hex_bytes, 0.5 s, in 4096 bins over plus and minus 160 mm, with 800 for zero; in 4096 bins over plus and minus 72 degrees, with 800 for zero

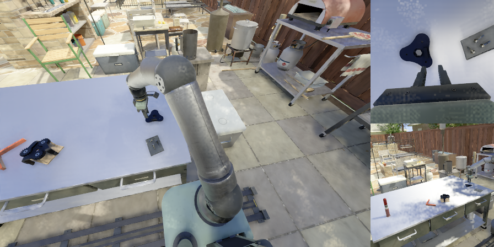R -237 558 516, 0 100 0, 9 0 -100, 30. Base. Head -13 52. Camera 651, 0 78 62, 100 0 0

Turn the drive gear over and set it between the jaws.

96770995A7FC7FD7CBBA2800800800800800
